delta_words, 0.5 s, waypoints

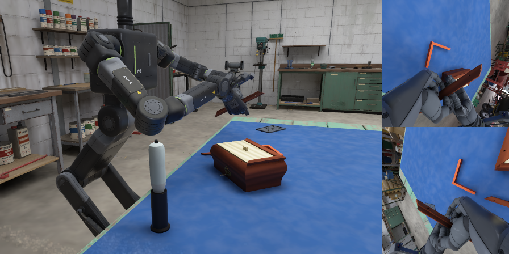R 222 185 1226, 35 0 94, 44 88 -16, 20, tips 16 23 107, 17 71 108, 7 43 73, -10 41 63, -21 39 56. L 198 194 1214, -30 -5 -95, -41 -90 17, 7, tips 17 -32 106, 18 -64 108, 6 -44 64, -10 -42 57, -22 -42 51. Base. Camera 401, 0 24 97, 100 1 0

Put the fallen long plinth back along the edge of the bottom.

R left 25 up 2 near 64 open 1t500500500i500500500m500501501r500499503l500500503 L right 0 close 7t500496499i501504499m500500500r500500500l500500500 B500500500
